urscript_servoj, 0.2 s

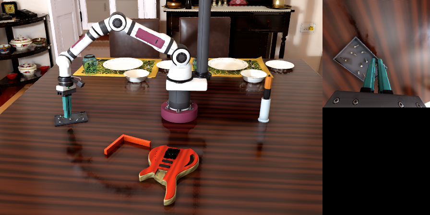R joints 82 54 76 -4 56 12, 107 -496 803, 15 -3 -99, 89 -44 14, 6. Camera 1430 4 1467, -90 -6 -42, -6 100 -1
servoj([1.4253, 0.9483, 1.3196, -0.0699, 0.9734, 0.2172])
rq_move(235)

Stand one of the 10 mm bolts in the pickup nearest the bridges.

servoj([1.3849, 0.8982, 1.3663, -0.0599, 1.0867, 0.1894])
rq_move(243)
